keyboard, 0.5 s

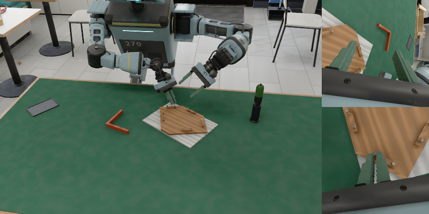R 29 941 1348, 38 82 -43, -75 0 -66, 6. L 89 768 1199, -76 61 -20, -64 -67 38, 69. Base. Camera 1752, -2 59 81, 100 4 0

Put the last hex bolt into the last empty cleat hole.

R> d1 f6 x6
